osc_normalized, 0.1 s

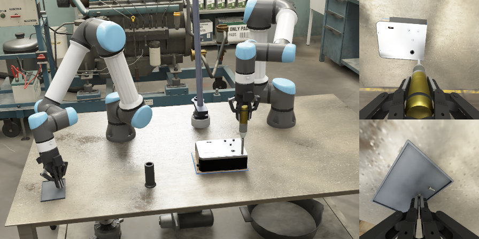R 497 -680 30, 20 18 -96, -70 72 -1, 2. L 485 94 264, 0 1 -100, -3 100 1, 37. Camera 2127 -376 1045, -90 11 -43, 14 99 -3

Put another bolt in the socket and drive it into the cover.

[0.000, 0.000, 0.000, 0.000, 0.000, 0.000, 1.00, 0.000, 0.000, 0.025, 0.000, 0.000, 0.000, 0.37]
